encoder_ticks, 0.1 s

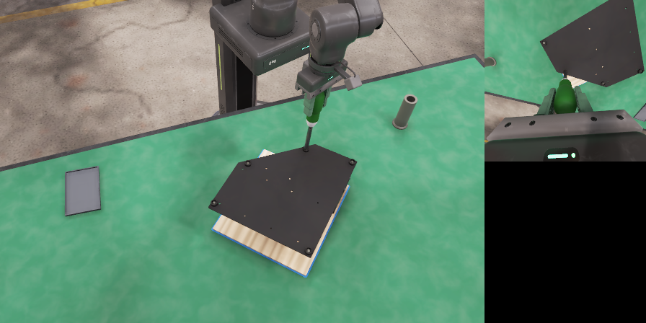R joints 15 32 90 0 58 158, 494 -182 299, 0 -1 -100, 12 -99 1, 36. Torso joints 544. Camera 996 -699 1057, -49 31 -81, 53 85 0
2215,2411,3071,2047,2708,3851,36,544

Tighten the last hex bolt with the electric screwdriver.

2216,2416,3073,2048,2703,3850,26,543
